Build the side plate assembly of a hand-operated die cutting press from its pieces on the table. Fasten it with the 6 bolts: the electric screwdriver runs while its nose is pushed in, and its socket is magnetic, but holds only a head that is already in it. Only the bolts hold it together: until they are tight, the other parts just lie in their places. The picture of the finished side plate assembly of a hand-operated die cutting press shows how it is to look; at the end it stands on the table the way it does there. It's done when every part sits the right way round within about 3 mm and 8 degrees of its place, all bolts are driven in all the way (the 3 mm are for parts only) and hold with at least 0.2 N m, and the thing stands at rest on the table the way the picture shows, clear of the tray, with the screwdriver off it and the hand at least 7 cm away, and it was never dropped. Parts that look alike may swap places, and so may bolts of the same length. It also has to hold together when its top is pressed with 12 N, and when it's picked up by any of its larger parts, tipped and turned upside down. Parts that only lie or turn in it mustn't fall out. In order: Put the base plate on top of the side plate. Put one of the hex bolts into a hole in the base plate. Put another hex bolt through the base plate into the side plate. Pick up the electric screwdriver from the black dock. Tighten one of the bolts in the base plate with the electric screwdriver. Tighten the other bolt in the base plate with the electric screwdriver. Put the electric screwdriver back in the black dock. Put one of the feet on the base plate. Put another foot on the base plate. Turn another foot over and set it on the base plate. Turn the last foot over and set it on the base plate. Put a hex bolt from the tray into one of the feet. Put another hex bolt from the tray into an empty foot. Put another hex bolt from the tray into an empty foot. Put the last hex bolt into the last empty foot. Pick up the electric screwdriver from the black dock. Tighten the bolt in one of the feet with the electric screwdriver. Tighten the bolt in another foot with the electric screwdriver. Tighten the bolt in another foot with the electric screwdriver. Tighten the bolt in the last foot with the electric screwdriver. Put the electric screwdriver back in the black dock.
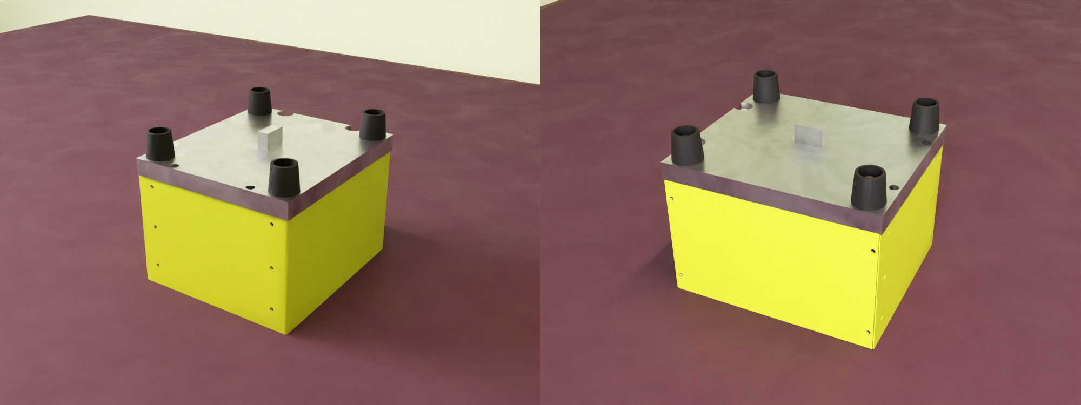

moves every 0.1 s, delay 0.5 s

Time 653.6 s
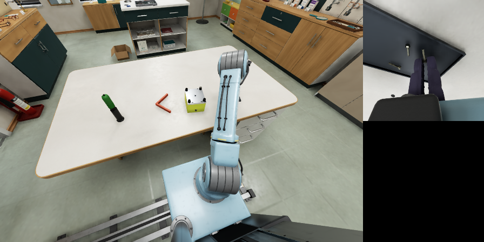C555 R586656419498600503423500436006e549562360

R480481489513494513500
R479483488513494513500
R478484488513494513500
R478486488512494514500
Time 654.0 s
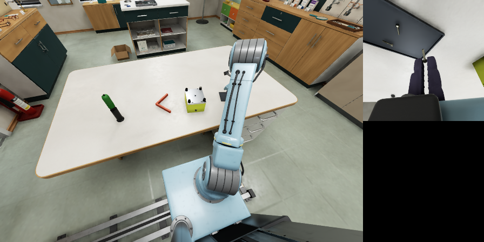C555 R581643416484597520427502431006e554548348

R478487488512494514500
R478488488512494515500
R478488486512493515500
R478489486511493515500e522502487
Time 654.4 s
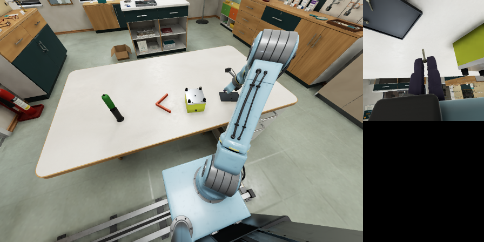C555 R573635411464586536433503426006e562539337

R477489487511494515500
R476489488511494515500
R475490487511493516500
R476491486510493516500
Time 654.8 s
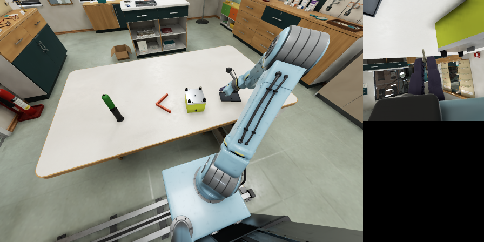C555 R563629405444569547439505421006e570536328

R476493485510493516500
R476495485509494515500
R477502486507495512500
R479509487505496509500
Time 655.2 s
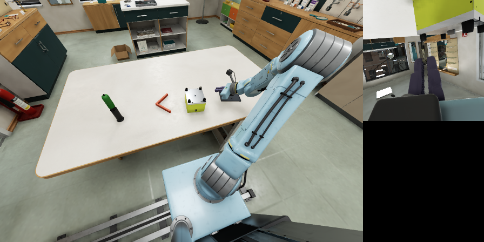C555 R553624400427546551446506416006e578537324

R487513492503497505500
R496513497501499502500
R499508499
R500503500
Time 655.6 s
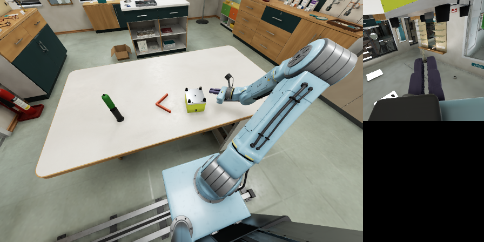C555 R542621393415520548452507412006e586542324

hold
hold
hold
hold
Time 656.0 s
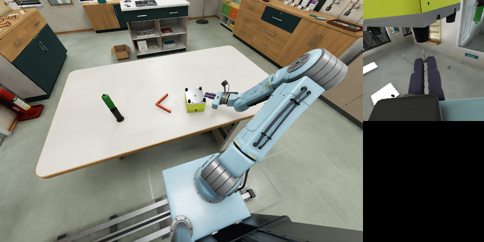C555 R536625390411510545455508411006e592550328

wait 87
R499502500
R499505500
R500507500
R501506500
R500504500
hold
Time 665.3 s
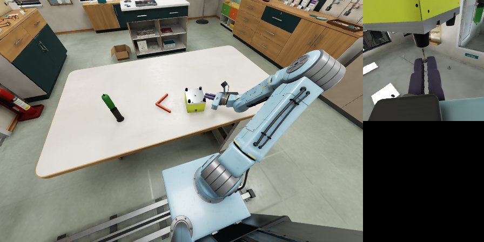C555 R536626390411510545455508411006e592550328

hold
hold
hold
hold
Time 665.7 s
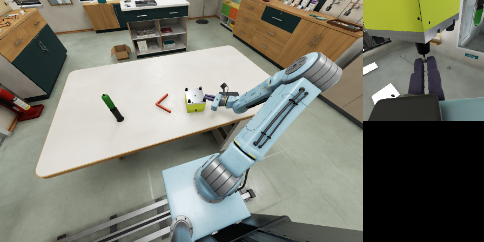C555 R536629390411510545455507411006e593552329

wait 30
R500500499
hold
hold
hold
hold
hold
hold
hold
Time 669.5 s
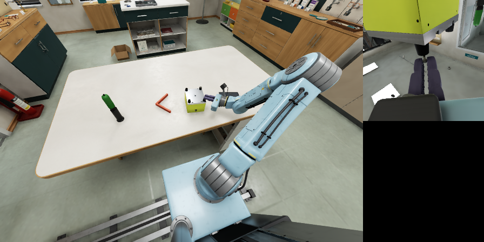C555 R536629389411510545455508411006e593552329

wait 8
R500501500
R501503500
R501503500
hold
R500501500
R500501500
R500502500
hold
R500501500
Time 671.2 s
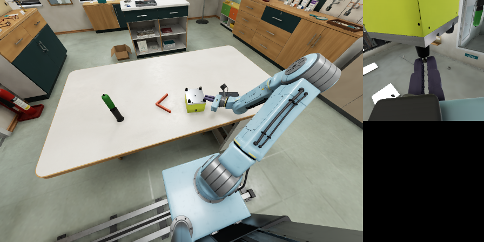C555 R536630389411510545455508411006e594553330

hold
hold
hold
hold
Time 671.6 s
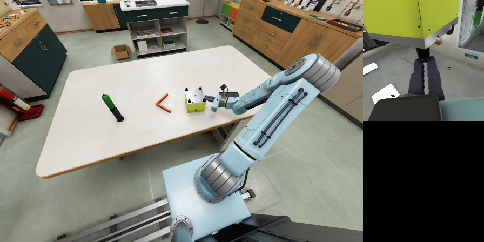C555 R536631389411510545455508411006e594553330

hold
hold
hold
hold
hold
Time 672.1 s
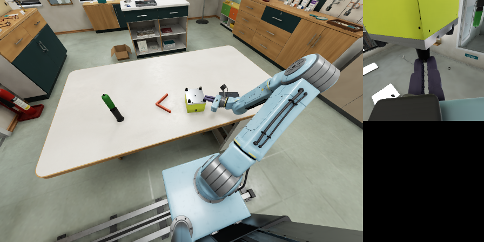C555 R536631389411510545455508411006e594554330

hold
hold
hold
hold
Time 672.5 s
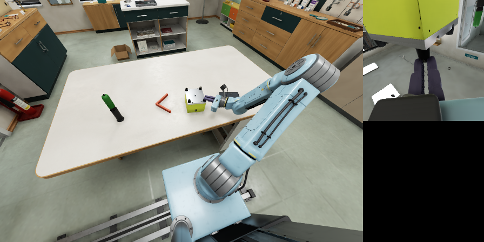C555 R536631389411510545455508411006e594554330

hold
hold
R500500500500500500514
R500500500500500500506
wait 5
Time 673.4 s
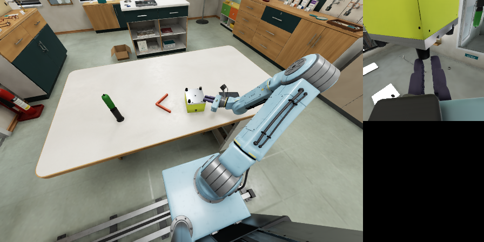C555 R536631389411510545455508411019e594554330

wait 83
R500499501
R501494502
R505489504
R516491508499503498500
R528496513497506496505e500493491
R534503516495510494500
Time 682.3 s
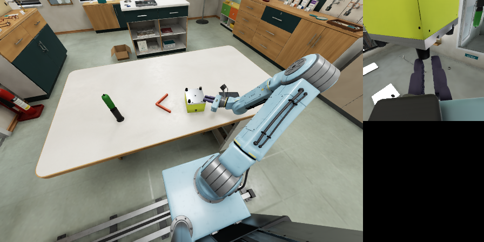C555 R536631389411510545455508411012e594554330

R537510518494513493500
R535512518494514493500
R536512518493515493500
R537513518492515493500
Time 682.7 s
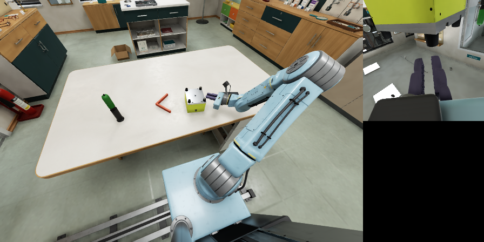C555 R541627392413512548453507412012e593551328

R538514519492515493500
R536514519492514494500
R536513518491515494500
R536514517491515495500e496503507
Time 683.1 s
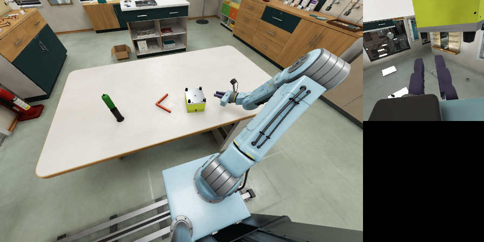C555 R557631400425525562438505422017e592548326

R536516517491514495500
R535521516490514496500
R530522515491513497500
R524524512493510497500
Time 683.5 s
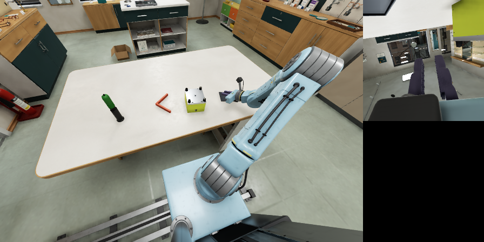C555 R573637408443540572422503437017e589548329

R516525508495506498500
R509521504498504499500
R504516502
R501509500
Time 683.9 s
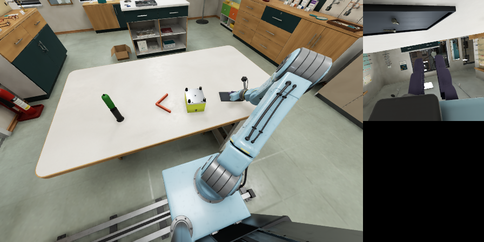C555 R589644415462553575411501454017e587550333

hold
hold
hold
hold
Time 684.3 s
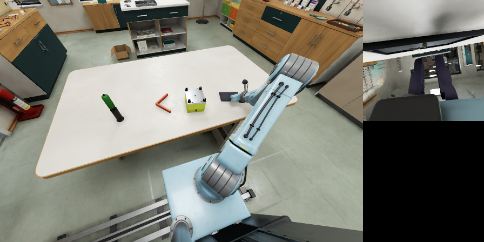C555 R595654418470558575407500462017e588557338

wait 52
R500502500
R500503500500499500500
R500504500
R500504500
R500504500
R500503500
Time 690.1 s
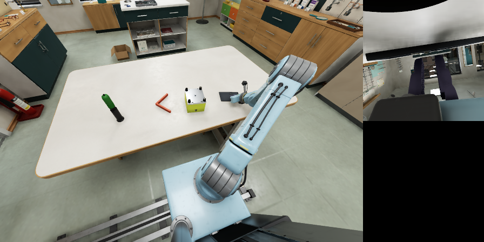C555 R595655418470558575407500463017e589558339

R500502500
hold
R499501500
R497500499500500500483
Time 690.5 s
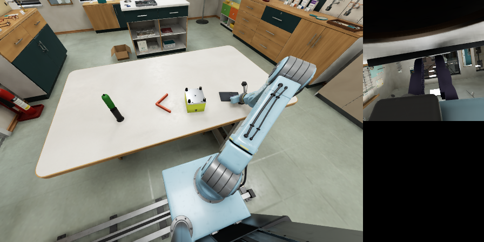C555 R595657418469559575408500462017e590559340

R497500499
hold
hold
hold
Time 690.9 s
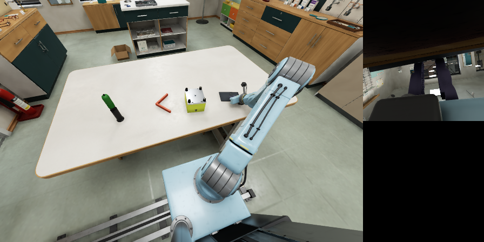C555 R595658418469558575408500462017e590560340

hold
hold
hold
hold
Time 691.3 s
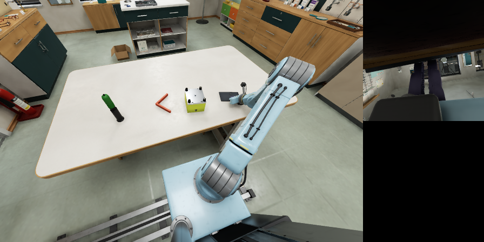C555 R594658418469558575408500462006e590560340

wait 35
R500498500
R499491500499500500500
R496482500498499499500
R488472500495496497500
R481467500491493496500
R476471499488491494500
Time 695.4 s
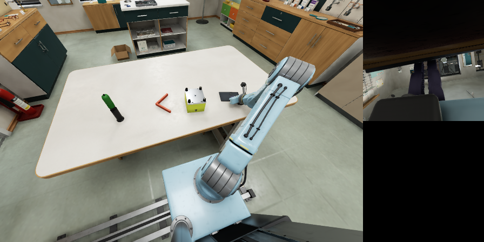C555 R594658418469558575408500462006e590560340

R475479498487489492500
R473481499487488492500
R472483498487489491500
R470485498487489490500
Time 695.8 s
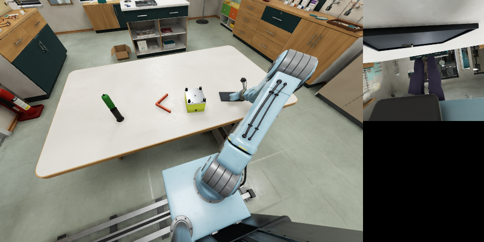C555 R591649418468563570409501458006e585554338

R470487499487489490500
R469488499487489489500
R468489498488489489500
R469490498490489489500
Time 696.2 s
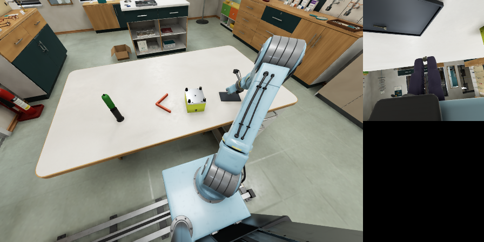C555 R579639417466579551418501443006e569544339

R469491499490489488500
R468491499490489487500
R468491499490489487500
R468492499491489487500
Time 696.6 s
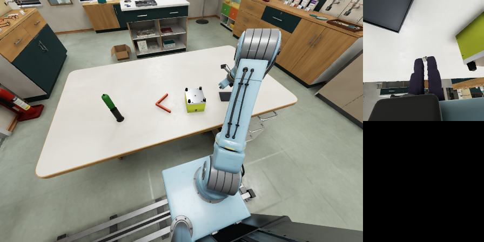C555 R566633416473591530428501430006e552540341

R467492499492489487500
R467493498493489486500
R468493498493489486500
R467492499494489486500
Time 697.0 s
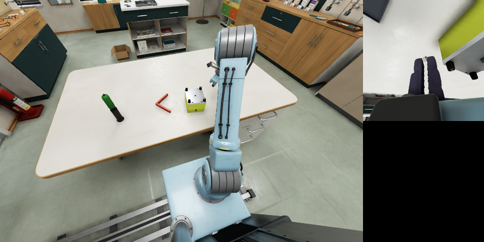C555 R552628416487598512442502419006e537539342

R467492500494489485500
R467493499495489484500
R467494499496489484500
R465496498496490485500
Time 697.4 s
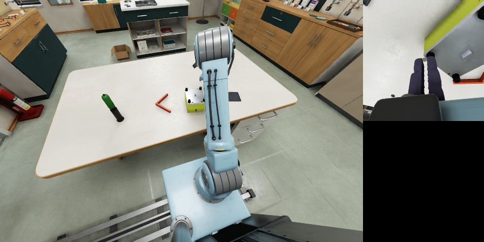C555 R538625415506600500457502410006e522540342

R465502499497490486500
R468509499498492489500
R476513498499496493500e482511501
R487515499500498497500
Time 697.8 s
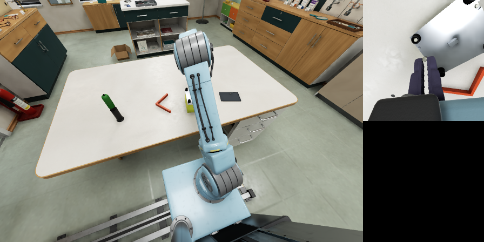C555 R523622414529596495473503404006e508543342

R495513500
R499508500
hold
hold
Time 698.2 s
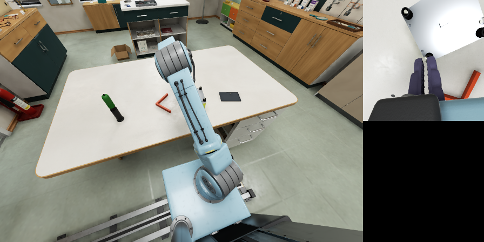C555 R509623414547588496486503401006e494549340

hold
hold
hold
hold
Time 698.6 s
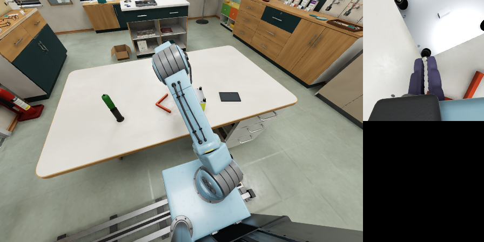C555 R507628414548587496487503401006e491552341

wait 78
R501501500
R502504500500500501500
R503506501
R502506501
R500505500
R500504500
hold
hold
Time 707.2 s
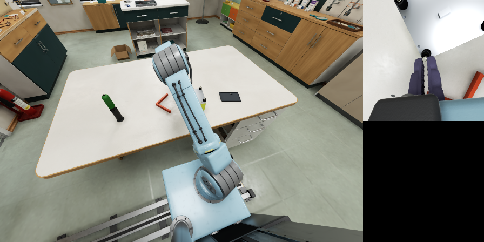C555 R507629414548588497487503401006e492552341

hold
hold
hold
hold
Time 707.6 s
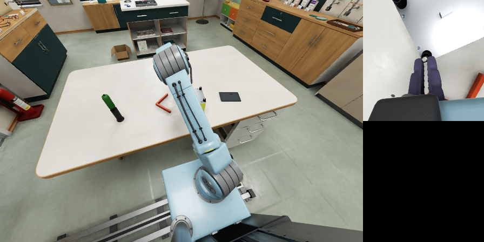C555 R508631414547588497487503401006e492552342

hold
hold
hold
hold
hold
hold
hold
hold
hold
hold
R500500499
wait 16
R500503500
R500504500
R500503500
hold
R500501500
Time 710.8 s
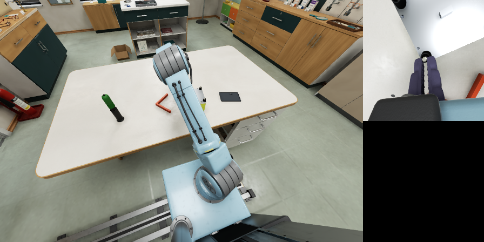C555 R508631414547588496487503401006e492552342

hold
hold
hold
hold
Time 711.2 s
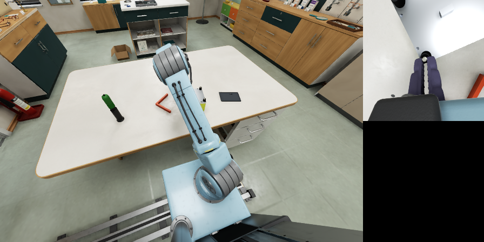C555 R508632414547588496487503401006e492553342

hold
hold
hold
hold
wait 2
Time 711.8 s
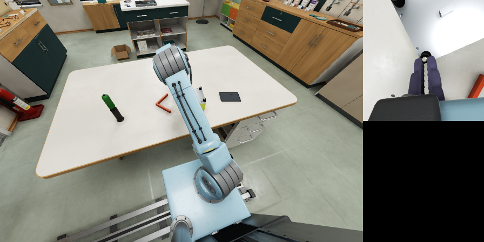C555 R508633414547588496487503401006e491553342

hold
hold
hold
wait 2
R500500500500500500515
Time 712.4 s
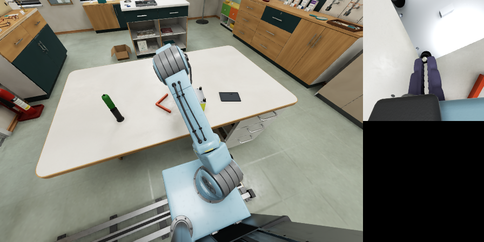C555 R508633414547588496487503401006e491553342

R500500500500500500506
hold
hold
hold
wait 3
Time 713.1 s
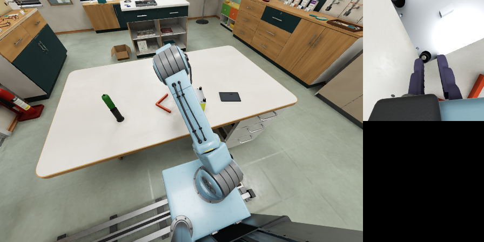C555 R508633414547588496487503401018e491553342

hold
hold
hold
hold
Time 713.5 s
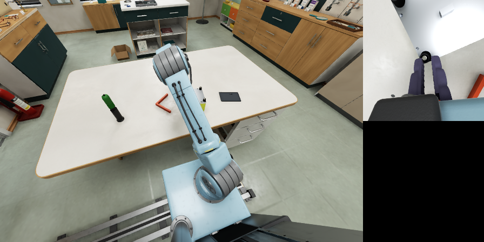C555 R508633414547588496487503401012e491553342

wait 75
R501498500
R501492501
R505485503500500501500
R517482504500500502500
R531483505501499503504
R542492507501499506500
R549501508500498508500
R551508509500498509497
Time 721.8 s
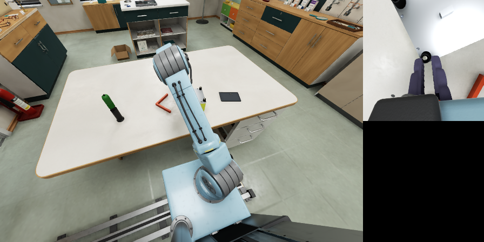C555 R508631414547588497487503401012e492552342

R551509509501498509500
R551511510501498509500
R550512511500498509500
R551512511500498509500
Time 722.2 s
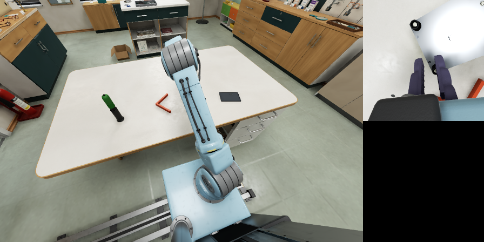C554 R520625416543590498488503401016e501547343

R549511510500498509500
R549512509500498509500
R549515508500498509500
R548517507501498509500
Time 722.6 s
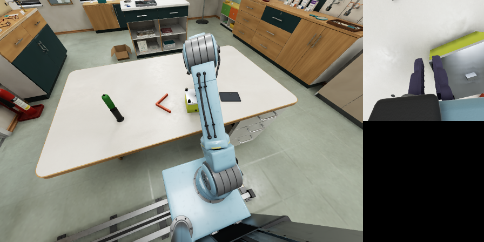C555 R543629420530595500491502400013e517546347

R544520507501498509500
R540524507500498509500
R535527506500498507500
R526529505500499505500
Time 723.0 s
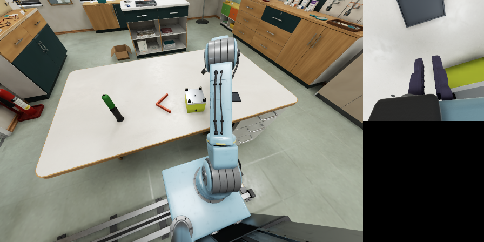C555 R565634425517599500494501400013e535551354

R515528504500500503500
R506523503
R503518501
R501510500
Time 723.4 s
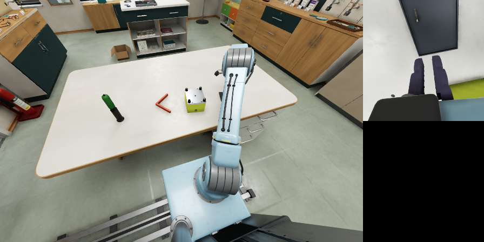C555 R584643428503600500497501400013e553561359

hold
hold
hold
hold
